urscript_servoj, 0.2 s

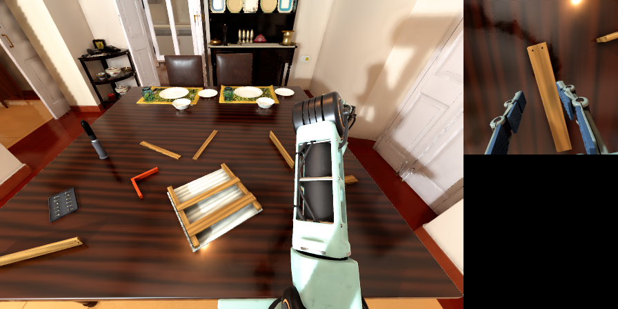R joints 6 57 -37 69 29 68 38, 564 -272 96, -10 -2 -99, 98 17 -10, 59. Torso joints 305. Base. Camera 4 134 690, 76 -1 -66, -1 -100 0
servoj([0.0988, 0.9868, -0.6504, 1.2029, 0.5039, 1.1952, 0.6629])
rq_move(145)
set_torso([0.305])
set_base([0.000, 0.000, 0.0000])

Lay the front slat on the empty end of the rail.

servoj([0.1044, 1.0210, -0.6362, 1.1970, 0.5143, 1.1666, 0.6657])
rq_move(156)
